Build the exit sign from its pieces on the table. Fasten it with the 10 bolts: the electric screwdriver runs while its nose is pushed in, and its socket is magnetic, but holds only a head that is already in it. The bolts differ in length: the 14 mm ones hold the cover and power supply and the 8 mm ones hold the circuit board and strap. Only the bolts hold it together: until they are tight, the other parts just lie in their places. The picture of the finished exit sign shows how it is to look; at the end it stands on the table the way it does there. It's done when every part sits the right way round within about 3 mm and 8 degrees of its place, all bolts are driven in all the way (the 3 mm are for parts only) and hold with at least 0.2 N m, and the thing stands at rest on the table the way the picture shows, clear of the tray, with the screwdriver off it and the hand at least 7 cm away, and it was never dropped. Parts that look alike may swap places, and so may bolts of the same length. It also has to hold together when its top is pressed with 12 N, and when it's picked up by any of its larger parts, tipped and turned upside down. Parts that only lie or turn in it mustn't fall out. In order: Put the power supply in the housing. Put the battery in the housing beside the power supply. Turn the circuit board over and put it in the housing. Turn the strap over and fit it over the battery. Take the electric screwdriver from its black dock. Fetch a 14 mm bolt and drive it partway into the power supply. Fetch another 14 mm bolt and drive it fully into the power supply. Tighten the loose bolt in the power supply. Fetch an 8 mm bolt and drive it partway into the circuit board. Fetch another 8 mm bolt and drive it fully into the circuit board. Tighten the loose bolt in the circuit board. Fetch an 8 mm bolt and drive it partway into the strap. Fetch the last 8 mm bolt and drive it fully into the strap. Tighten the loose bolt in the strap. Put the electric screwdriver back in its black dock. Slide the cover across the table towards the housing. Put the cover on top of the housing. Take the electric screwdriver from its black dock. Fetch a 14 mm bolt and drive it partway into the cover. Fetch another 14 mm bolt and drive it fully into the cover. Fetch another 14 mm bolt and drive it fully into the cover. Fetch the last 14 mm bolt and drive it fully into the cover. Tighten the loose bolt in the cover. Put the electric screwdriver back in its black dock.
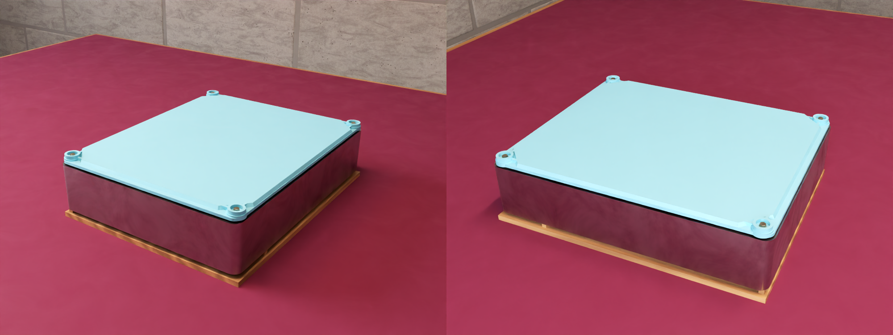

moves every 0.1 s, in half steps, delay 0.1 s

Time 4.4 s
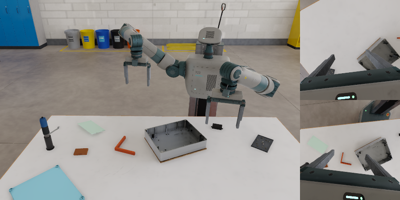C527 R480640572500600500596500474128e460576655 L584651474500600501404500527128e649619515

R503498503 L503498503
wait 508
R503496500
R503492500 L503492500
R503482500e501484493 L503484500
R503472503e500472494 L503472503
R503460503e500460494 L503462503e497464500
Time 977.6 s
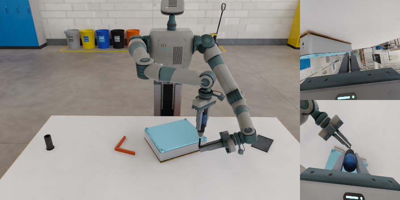C527 R566668493500600501422500437037e493602539 L567703492406535502498500400006e638667576

R497468503
R497458503 L499498504500500500497
R499458504
R499470504 L497498503
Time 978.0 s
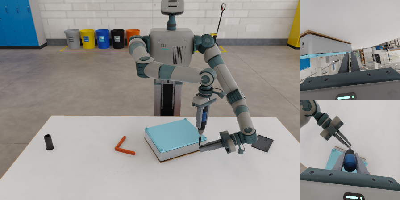C527 R566664493500600501422500437037e493600539 L567703492406535502498500400005e638667576

R497482503
hold
hold
hold
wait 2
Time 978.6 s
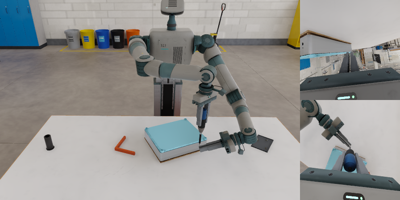C527 R566661493500600501422500437037e493598538 L567703492406535502498500400005e638667576

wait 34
R494494506 L503496503
R483494514500502500500 L525496503
R466496526500504500500 L552498504501500496500e521478493
R447496540500506500500 L584502512507500484500
R434498553501508499500 L605506525513500470500
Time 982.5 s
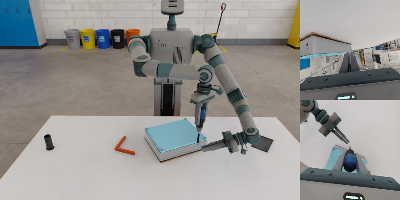C527 R563661495500600500421500438037e490598538 L572703492407536502498501400005e640666576

R424498560501508499500 L619512539517498460500
R420498564501508499500 L623512549519496455505
R417496564501508501500 L625512556519496452500
R417496564501510501500 L623510557519494449500
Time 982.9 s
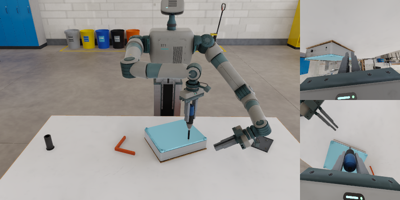C527 R550662504500600500419500442037e473600537 L592706499417555505501511401010e653659580

R417496564501510501500 L622510556519494449500
R417494567503510500500 L623510554518492450500
R416496568503510500500 L625510556517492449500e562446525
R414496570503510500500 L626506557515490450500
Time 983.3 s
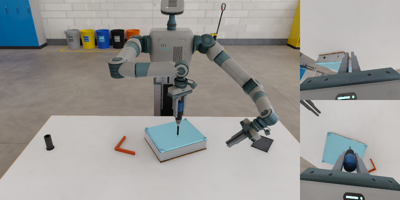C527 R537662515500600500416500447037e457601539 L613708508436576509510520403010e666652586

R416496568501510501500 L625506559514490449500
R417496567501508501500 L623508560514488449500
R417498567501508501500 L625508559511488449500
R417498564503508500500 L628506556510488448500
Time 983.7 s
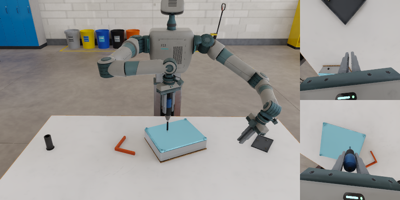C527 R523662526500600500413500451037e442602543 L634710517460591513523524405010e676643592

R417498564503510500500 L632506554508488449500
R417500564503510500500 L632504554507486448500
R417502564501510501500 L631504556504486448500
R418502563500510500500 L629502557504486448500
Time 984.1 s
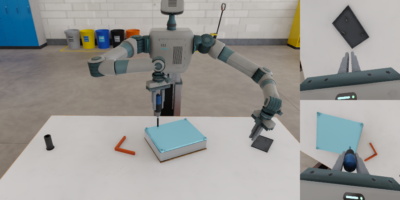C527 R509662536500600501410500456037e427603549 L656711527487598515536519409010e684637599

R421500560500508500500 L628502556501486448500
R427500557500508500500 L623502554500486449500
R442504544501506501500 L602512547500488455500e516484524
R461508531 L579524539498490465500
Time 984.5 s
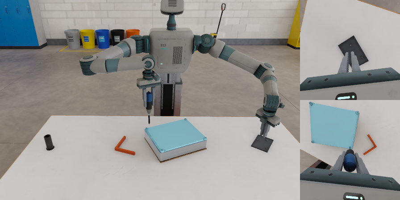C527 R496663546500600500408500460037e414604558 L678712536515597516548507413010e689632606

R480510517 L550530524500494477500
R492512509500502500500 L524530513
R496508504500502500500 L507520504
R497506503 L501512501
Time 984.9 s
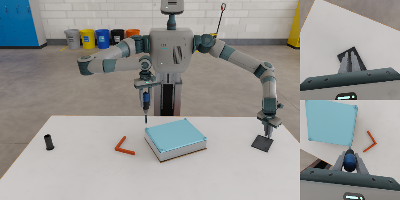C527 R493665548500600501408500462037e410605561 L686718540527595517552501414010e690631608

hold
hold
hold
hold
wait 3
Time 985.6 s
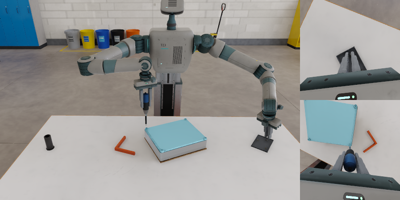C527 R493666548499600501407500462037e409606561 L686719540527595517552501414010e690632608

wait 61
R499498501
R500502500
R501506496
R503510494
R503512494
R501512496
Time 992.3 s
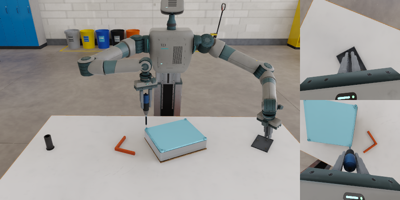C527 R493668548500600501407500462037e410606561 L686719540527595517552501414010e690632608

R501510499
R499506501
R497504503
R497502503
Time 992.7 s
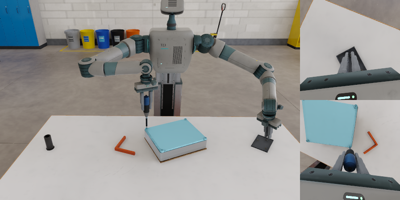C527 R494670547499600501407500462037e410608561 L686719539527595517552501414010e690632608

hold
hold
R499498501
hold
hold
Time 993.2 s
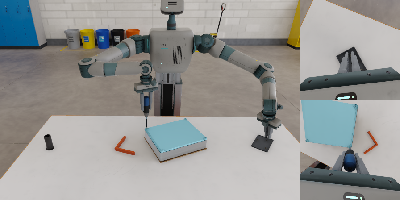C527 R493671547499600501407500462037e410608561 L686719540527595517552501414010e690632608

R497498503
hold
R497498506
hold
R500496506
R500496503
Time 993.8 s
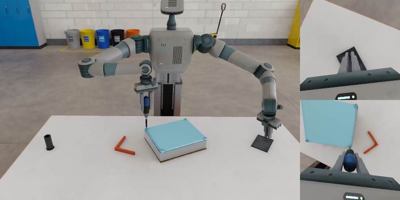C527 R493671547500600501407500462037e410609561 L686719540527595517552501414010e690632608

R501496501
R501496499
hold
R499496499
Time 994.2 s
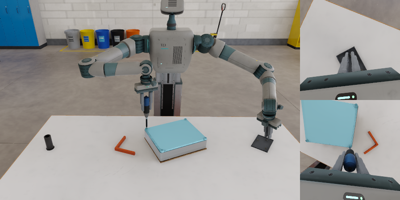C527 R494671547499600501407500462037e410609561 L686719540527595517552501414010e690632608

R494496500
hold
R493498504
R496498507
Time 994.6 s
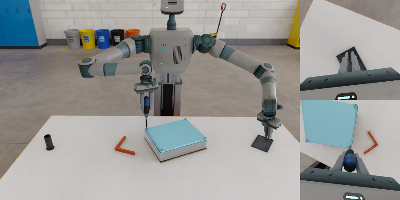C527 R493671547499600501407500462037e410609561 L686719539527595517552501414010e690632608

hold
R500498506
R501498504
R503496503
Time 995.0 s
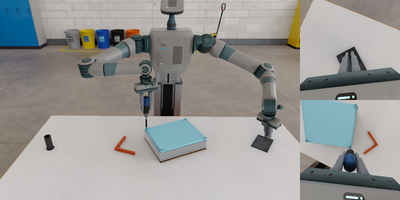C527 R493671547500600500407500462037e410609561 L686719540527595517552501414010e690632608

hold
R499498499
hold
hold
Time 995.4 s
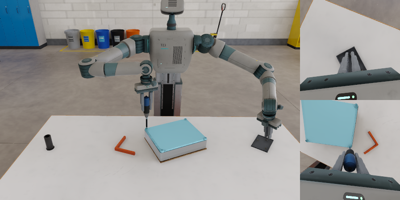C527 R494671547499600501407500462037e410609561 L686719539527595517552501414010e690632608

hold
R497496503
hold
hold
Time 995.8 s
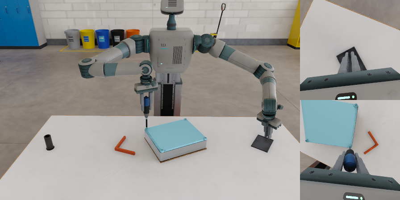C527 R493672547500600502407500462037e410609561 L686719540527595517552501414010e690632608

hold
hold
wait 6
R499498501
hold
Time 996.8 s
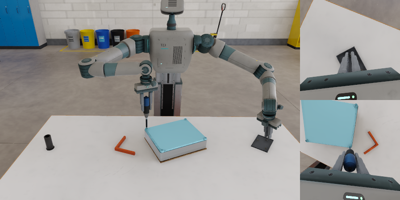C527 R493672547500600501407500462037e410609561 L686719540527595517552501414010e690632608

R497500503
R497500503
R497500503
R499502501
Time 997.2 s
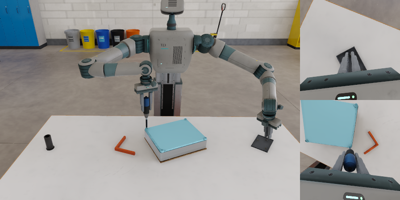C527 R493672547500600501407500462037e410609561 L686719540527595517552501414010e690632608

R499502501
R499502501
R499500501
R499500501
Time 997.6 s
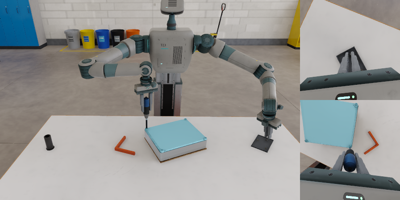C527 R493673547500600501407500462037e410610561 L686719540527595517552501414010e690632608

R499502501
hold
R497496503
hold
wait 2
